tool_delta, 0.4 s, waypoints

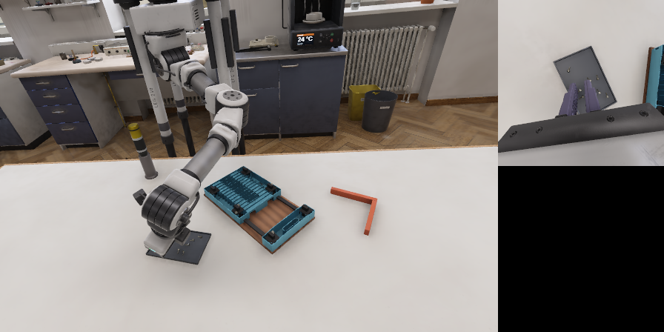R -238 518 431, -28 87 41, 46 -25 85, 14. Base. Camera 573, -5 58 81, 100 8 0

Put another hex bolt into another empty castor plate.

R510474506495505556500
